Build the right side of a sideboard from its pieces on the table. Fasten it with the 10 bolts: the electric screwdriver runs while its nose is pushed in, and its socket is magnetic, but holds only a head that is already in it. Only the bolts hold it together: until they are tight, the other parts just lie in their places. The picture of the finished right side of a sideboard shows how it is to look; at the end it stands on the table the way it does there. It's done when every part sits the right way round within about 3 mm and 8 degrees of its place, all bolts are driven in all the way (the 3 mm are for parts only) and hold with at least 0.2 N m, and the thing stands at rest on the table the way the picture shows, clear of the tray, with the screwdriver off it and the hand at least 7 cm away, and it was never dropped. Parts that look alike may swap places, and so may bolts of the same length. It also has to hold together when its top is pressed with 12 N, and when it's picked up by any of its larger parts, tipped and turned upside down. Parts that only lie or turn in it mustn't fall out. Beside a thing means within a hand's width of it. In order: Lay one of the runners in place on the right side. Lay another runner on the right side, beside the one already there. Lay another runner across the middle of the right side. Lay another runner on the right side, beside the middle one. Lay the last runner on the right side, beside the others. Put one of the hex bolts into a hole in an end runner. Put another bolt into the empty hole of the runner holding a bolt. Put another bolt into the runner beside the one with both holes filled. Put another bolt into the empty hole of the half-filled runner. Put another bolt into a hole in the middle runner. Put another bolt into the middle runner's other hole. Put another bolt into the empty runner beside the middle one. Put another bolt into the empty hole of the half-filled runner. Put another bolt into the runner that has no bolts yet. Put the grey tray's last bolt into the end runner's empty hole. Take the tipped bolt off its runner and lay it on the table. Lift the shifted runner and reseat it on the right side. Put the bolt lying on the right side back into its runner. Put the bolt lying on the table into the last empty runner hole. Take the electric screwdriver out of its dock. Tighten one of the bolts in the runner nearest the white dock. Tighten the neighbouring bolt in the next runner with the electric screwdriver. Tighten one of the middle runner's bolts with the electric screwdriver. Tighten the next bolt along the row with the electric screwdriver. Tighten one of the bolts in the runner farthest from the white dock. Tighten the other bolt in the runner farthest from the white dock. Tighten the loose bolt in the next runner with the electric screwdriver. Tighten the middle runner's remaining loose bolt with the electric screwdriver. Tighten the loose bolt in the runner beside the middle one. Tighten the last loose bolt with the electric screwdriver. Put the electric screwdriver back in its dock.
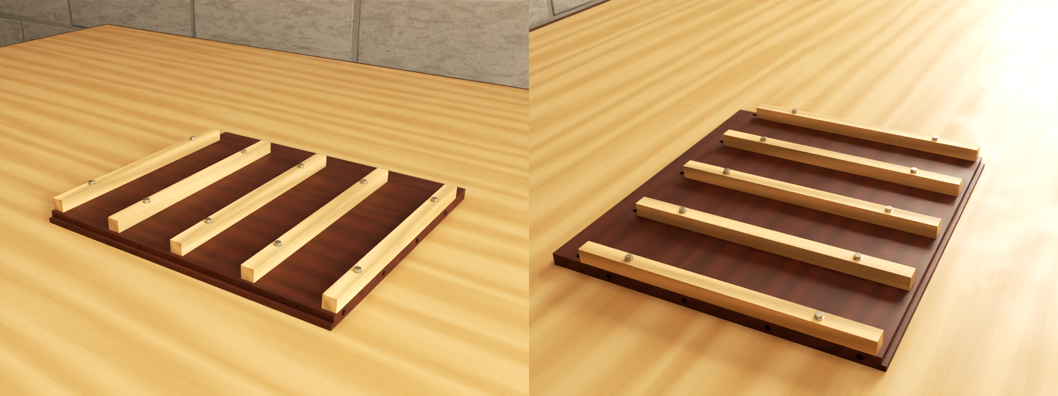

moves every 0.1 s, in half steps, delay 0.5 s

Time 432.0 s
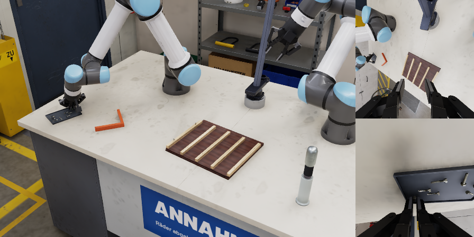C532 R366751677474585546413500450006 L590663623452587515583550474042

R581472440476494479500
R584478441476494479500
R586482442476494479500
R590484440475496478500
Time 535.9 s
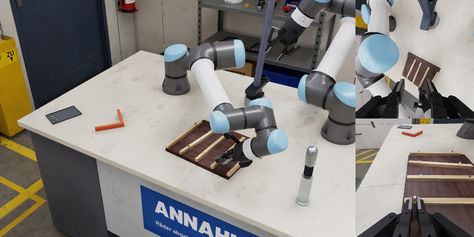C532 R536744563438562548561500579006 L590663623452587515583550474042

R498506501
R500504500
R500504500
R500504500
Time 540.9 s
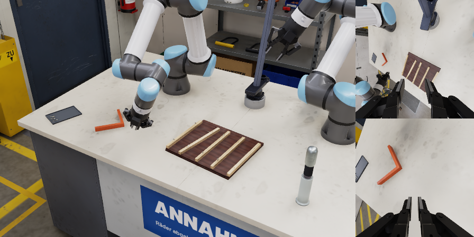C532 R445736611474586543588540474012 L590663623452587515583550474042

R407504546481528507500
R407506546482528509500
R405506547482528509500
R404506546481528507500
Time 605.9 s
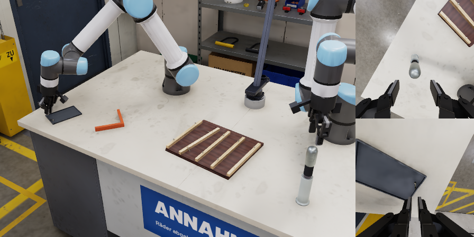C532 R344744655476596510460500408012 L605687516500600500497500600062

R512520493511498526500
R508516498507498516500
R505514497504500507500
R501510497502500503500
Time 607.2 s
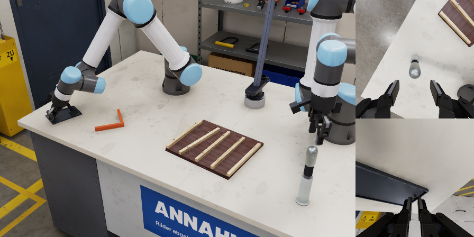C532 R348751653451585520462500407012 L605687516500600500497500600062

R503500510
R504502511
R505500509
R504498507
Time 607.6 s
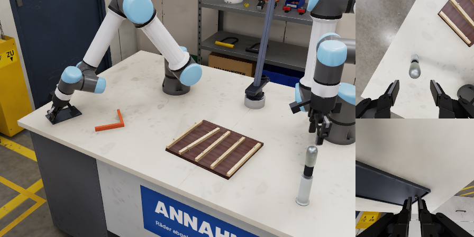C532 R349751655451585520463500407012 L605687516500600500497500600062

R500492504
R499488503499498498500
R496484500498494492500
R490484499496488486500
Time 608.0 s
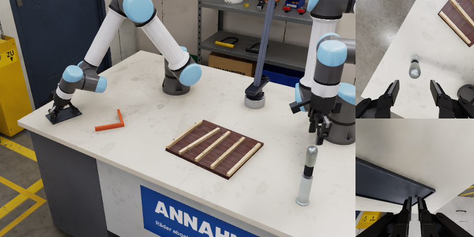C532 R350751657451585520462500407012 L605687516500600500497500600062

R486484497495482480500
R485484498495480475500
R485484498494480474500
R486486499493480476500
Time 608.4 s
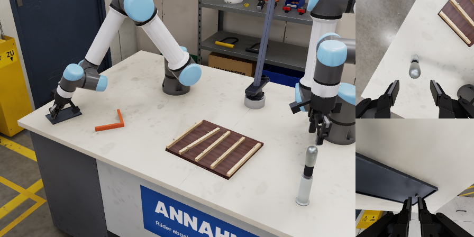C532 R350749658452585519464500407012 L605687516500600500497500600062

R490488499494484482500
R495490499496490489500
hold
R498498501499500498500
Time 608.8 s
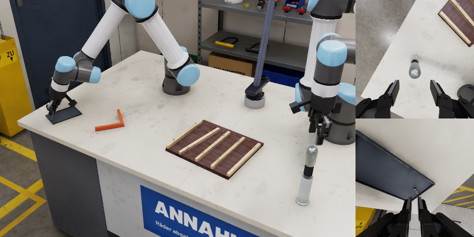C532 R347746657464593510476502403012 L605687516500600500497500600062

hold
hold
hold
hold
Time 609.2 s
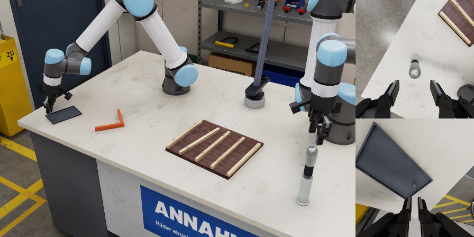C532 R345744657474596504486500401012 L605687516500600500497500600062

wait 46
R502504499499498503500
R504508500501494509500
R509514499500488516500
R512516500500484523500
R513520499502482527500
R513520499503484528500
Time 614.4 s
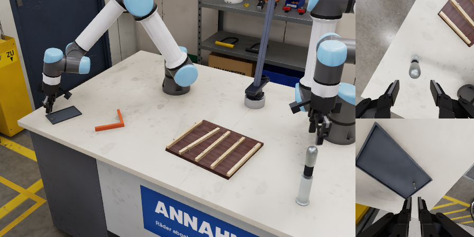C532 R345744657474596504486500401012 L605687516500600500497500600062

R511520498501486525500
R506518499500490516500
R503516501501496509500
R502512499
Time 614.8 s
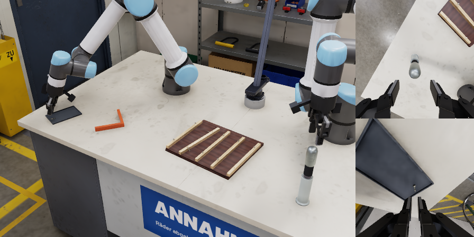C532 R347746657461592501496499400012 L605687516500600500497500600062

R500510500
R500506500
hold
hold
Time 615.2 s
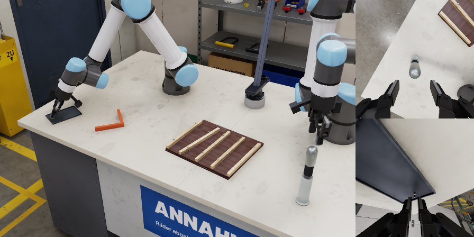C532 R349750657448585498505500400012 L605687516500600500497500600062

R500504500500500500494
R500504500500500500494
R500504500499500498494
hold
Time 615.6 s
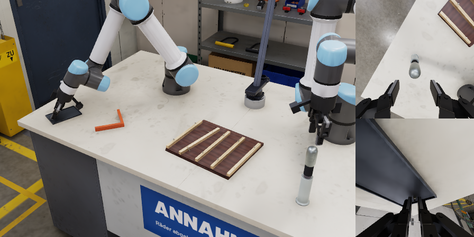C532 R349752657447585498505500400012 L605687516500600500497500600062

hold
hold
hold
hold
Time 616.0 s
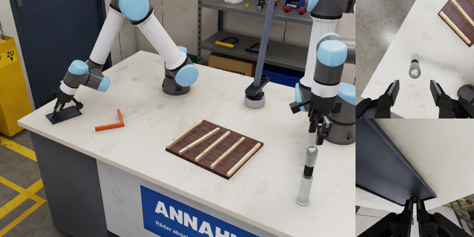C532 R349752657447585497505500400006 L605687516500600500497500600062

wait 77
R500500500
R502492499
R509480495501500497500
R526466485498502492500
R547460474496504486500
R571458463493506481500
R586464453493508476500
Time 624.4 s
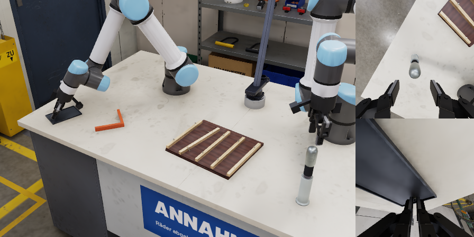C532 R349751657447585497505500400006 L605687516500600500497500600062

R591468450494510474500
R592474448494508474500
R594480446494508474500
R593486449495508475500
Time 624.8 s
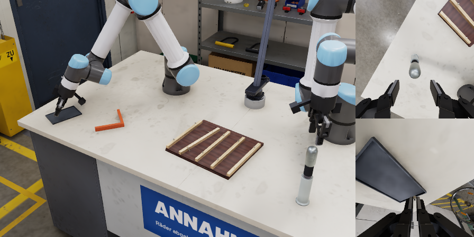C532 R359743651455589496502496400006 L605687516500600500497500600062

R595486448493508476500
R593488449493508476500
R591492450493508476500
R590496449493508476500
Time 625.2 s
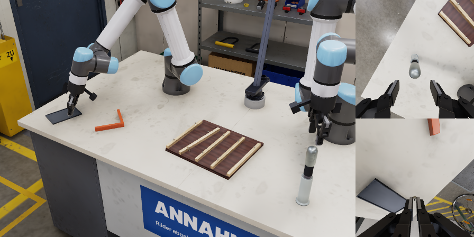C532 R379737640471596494494492401006 L605687516500600500497500600062

R594498446495508475500
R596498445494508478500
R596500445494508478500
R596502445493508476500
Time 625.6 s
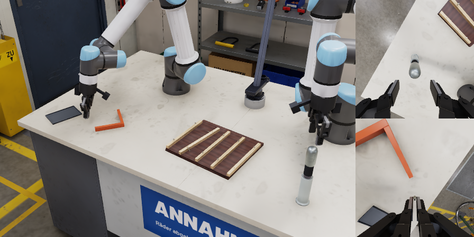C532 R399735629487599490486488402006 L605687516500600500497500600062

R592504448494508478500
R593506449494508478500
R593510449492508479500
R591510450492508479500
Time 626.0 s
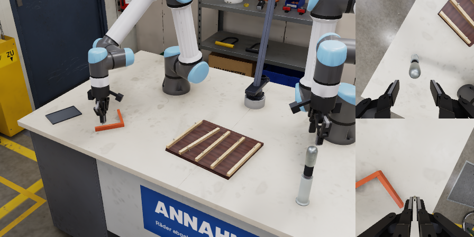C532 R420735617502599487478487403006 L605687516500600500497500600062

R590506449493508481500
R590504449493508481500
R594506446492508479500
R595510448494508478500
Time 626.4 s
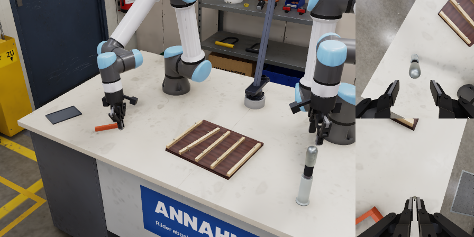C532 R441736606516597482470487405006 L605687516500600500497500600062

R597508447493508481500
R594508446493508481500
R594506446492508479500
R597504447492508479500
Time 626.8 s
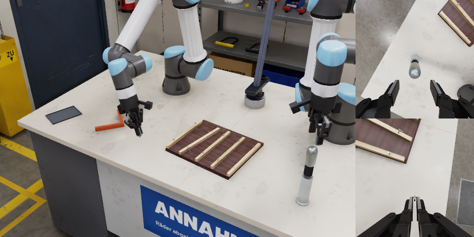C532 R461737595528593476463488408006 L605687516500600500497500600062

R596504450491508482500
R594506451491508482500
R591504450493508481500
R590502449493508481500
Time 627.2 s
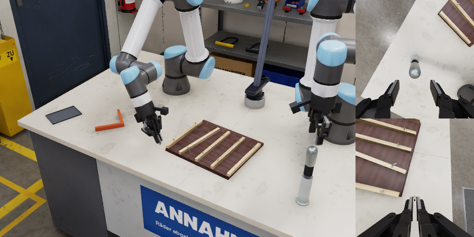C532 R481738583539587471455491411006 L605687516500600500497500600062

R592504448493508481500
R590504449491510482500
R592506448491510482500
R595506448492508479500
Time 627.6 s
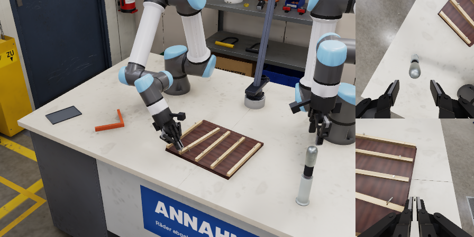C532 R502739573548580465449493414006 L605687516500600500497500600062

R593506449491508482500
R586508456493508484500
R564514471495506487500
R537518487495504491500
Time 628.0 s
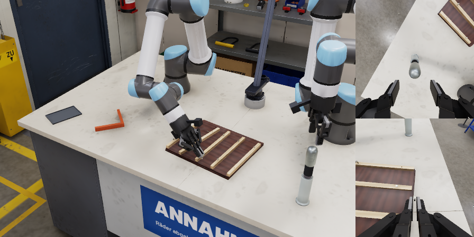C532 R522740561556572459443497418006 L605687516500600500497500600062

R518518499
R508514505
hold
hold
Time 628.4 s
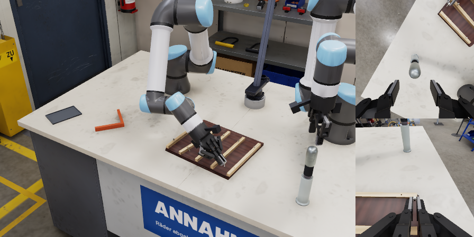C532 R540742553561564453439501421006 L605687516500600500497500600062

R500502500
L500500500
hold
hold
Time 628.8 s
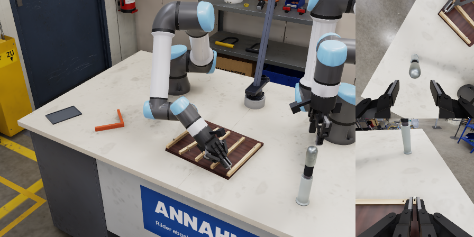C532 R542744553562562452438501421006 L605687516500600500497500600062

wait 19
R502500503
R506500506
R511500510
R514502515
R515502517
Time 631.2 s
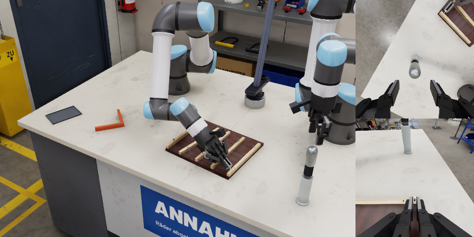C532 R542744553562562452438500421006 L605687516500600500497500600062

R514502515
R511502510
R509502507
R505504504
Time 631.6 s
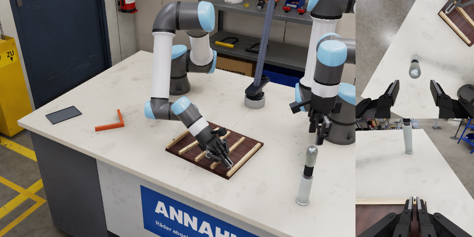C532 R544745555562562452438500421006 L605687516500600500497500600062

R501504502
R498504501
R500504500
R500506500
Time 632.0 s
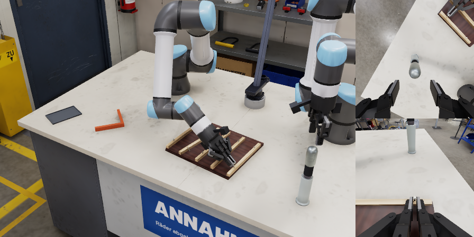C532 R547745558562562452438500421006 L605687516500600500497500600062

R500506500
hold
R500502500
hold
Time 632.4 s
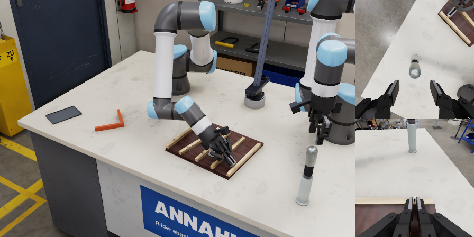C532 R547746558562562452438500421006 L605687516500600500497500600062

hold
hold
hold
hold
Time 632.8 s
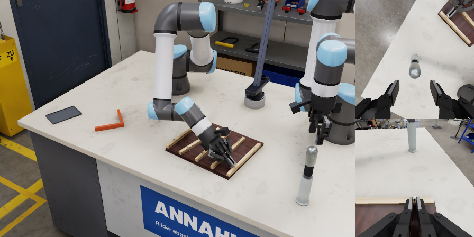C532 R547747558562562452438500421006 L605687516500600500497500600062

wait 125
R500500500500500500506
hold
hold
hold
hold
hold
hold
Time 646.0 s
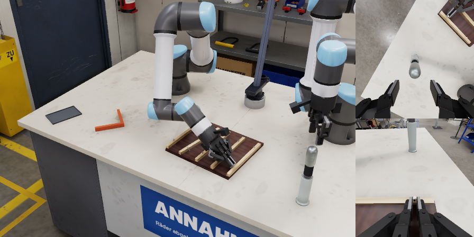C532 R547747558562562452438500421012 L605687516500600500497500600062

R497490502
R492478510
R481462523503500505500
R469454537509500511500
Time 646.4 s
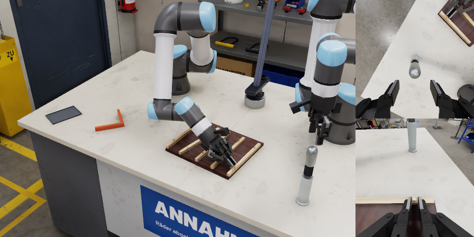C532 R547747558562562452438500421013 L605687516500600500497500600062

R456454552516500519500
R446464565520500525500
R441470570522500529500
R441474573525500530500
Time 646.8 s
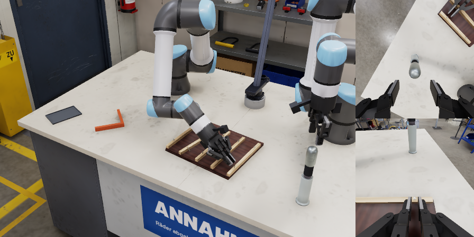C532 R544742561561563452438500421013 L605687516500600500497500600062

R441480572525500530500
R439484574525500530500
R439490574525498530500
R440494575526498531500
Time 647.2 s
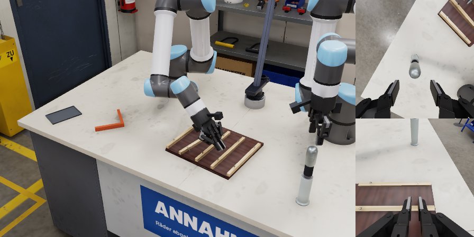C532 R534734573550577460438500422013 L606687516500600501497499600062

R438498576526500531500
R438502576526500531500
R441510573525500530500
R447512567524500528500
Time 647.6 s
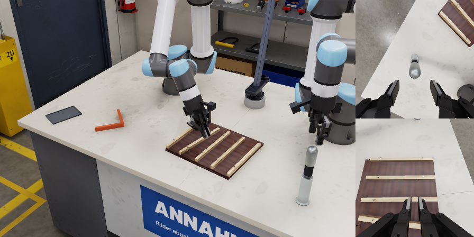C532 R521730589532591474438500421013 L605687516500600501497499600062

R461512551518500522500
R472510535512500516500
R484506516508500509500
R496502505
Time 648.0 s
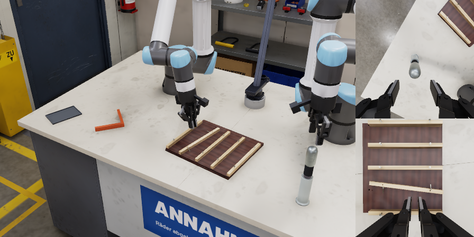C532 R508731605512599490438500421013 L605687516500600500497500600062

hold
hold
hold
hold
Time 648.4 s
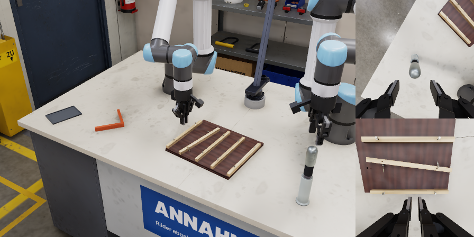C532 R501733613501600499438500421013 L605687516500600500497500600062

hold
hold
hold
hold
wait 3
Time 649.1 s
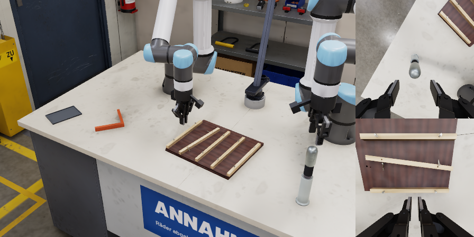C532 R502733613500600500438500421013 L605687516500600500497500600062

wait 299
R500500500500498500500
R501500497500492500500
R501500495500484500500
R502498492500476500500
R501498490502468499500
R502500487502462499500
R503500486500462500500
R506498487500462500500
R505500488501462497500
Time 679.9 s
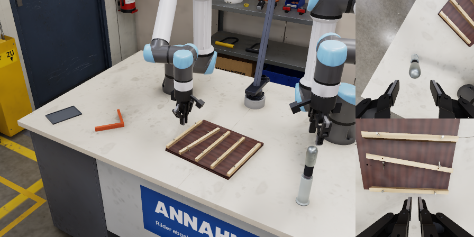C532 R502733613500600500445500416013 L605687516500600500497500600062

R503500486501462497500
R503500486500464500500
R503500486500464500500
R505502488502462499500
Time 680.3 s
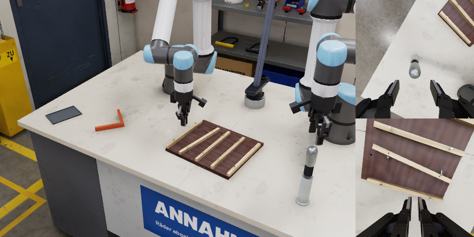C532 R502733610500600501470501404013 L605687516500600500497500600062

R503500486502462499500
R503500486500462500500
R502502487500464500500
R503504486502464499500
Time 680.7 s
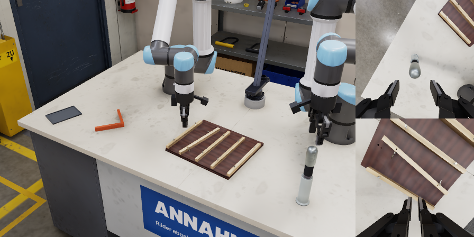C532 R503733607501600501499501400013 L605687516500600500497500600062

R503502486501462497500
R503502486499462498500
R502502487500464500500
R505504488500464500500
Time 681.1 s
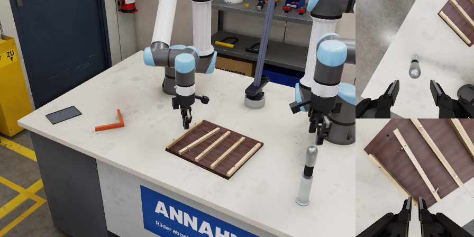C532 R504733604500600502528502404013 L605687516500600500497500600062

R505504488500462500500
R503502486502462499500
R503502486502462499500
R503502486499464498500
